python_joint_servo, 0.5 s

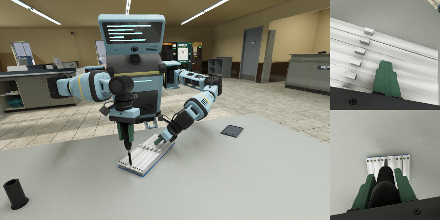R joints 124 21 -90 82 -90 93 96, 579 -100 169, 5 -4 -100, -58 -81 0, 34. L joints 114 31 -107 91 -46 60 -91, 439 45 44, -45 -57 -69, -77 63 -1, 0. Torso joints 367. Base. Camera 1173 -84 474, -92 23 -32, 25 97 -4
right.servo_j([2.171, 0.370, -1.571, 1.426, -1.569, 1.618, 1.679])
right.gripper.move(0.034)
left.servo_j([1.982, 0.547, -1.864, 1.583, -0.805, 1.050, -1.581])
left.gripper.move(0.000)
torso.move(0.367)
base.move(0.000, 0.000, 0.000)

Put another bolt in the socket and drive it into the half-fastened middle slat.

right.servo_j([2.165, 0.366, -1.575, 1.421, -1.571, 1.619, 1.677])
right.gripper.move(0.000)
left.servo_j([1.982, 0.548, -1.864, 1.584, -0.805, 1.049, -1.581])
